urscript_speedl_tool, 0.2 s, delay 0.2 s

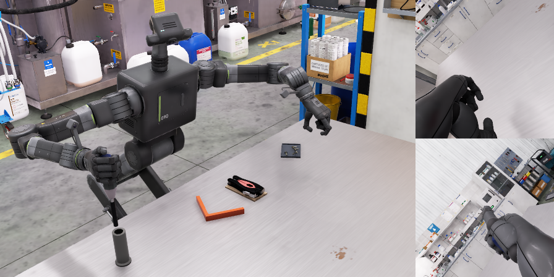R -248 631 1206, 99 -9 -9, -10 -15 -98, 0, tips 54 100 78, 22 45 81, 5 43 80, -11 42 79, -29 51 80. L 361 839 1723, 0 100 0, -71 0 70, 21, tips 17 -21 107, 17 -72 107, 6 -43 74, -10 -40 66, -22 -39 60. Base. Camera 973, -2 44 90, 100 5 0

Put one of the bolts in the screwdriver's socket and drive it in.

speedl(in_tool([-0.005, 0.004, 0.007, 0.00, -0.01, 0.01]), a=5) # right
rq_move(255) # right
set_thumb([0.000, 0.000, 0.000]) # right
set_index([0.000, 0.000, 0.000]) # right
set_middle([0.000, 0.000, 0.000]) # right
set_ring([0.000, 0.000, 0.000]) # right
set_little([0.000, 0.000, 0.000]) # right
speedl(in_tool([-0.001, -0.007, 0.005, 0.00, 0.00, 0.00]), a=5) # left
rq_move(197) # left
set_thumb([0.000, 0.000, 0.000]) # left
set_index([0.000, 0.000, 0.000]) # left
set_middle([0.000, 0.000, 0.000]) # left
set_ring([0.000, 0.000, 0.000]) # left
set_little([0.000, 0.000, 0.000]) # left
set_base([-0.133, -0.005, 0.01])
